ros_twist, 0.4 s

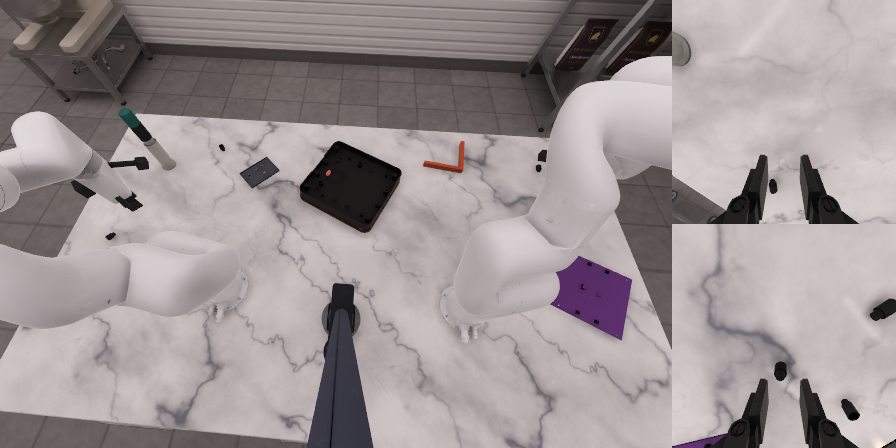R 419 -622 67, 0 0 -100, 70 -71 0, 32. L 260 615 121, 1 -1 -100, -71 -71 0, 32. Camera -98 5 787, 44 4 -90, 8 -100 0

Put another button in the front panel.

right_twist: {linear: {x: 0.000, y: 0.000, z: 0.000}, angular: {x: 0.00, y: 0.00, z: 0.00}}
right_gripper: {position: 0.032}
left_twist: {linear: {x: -0.108, y: 0.166, z: -0.010}, angular: {x: 0.00, y: 0.00, z: 0.00}}
left_gripper: {position: 0.032}
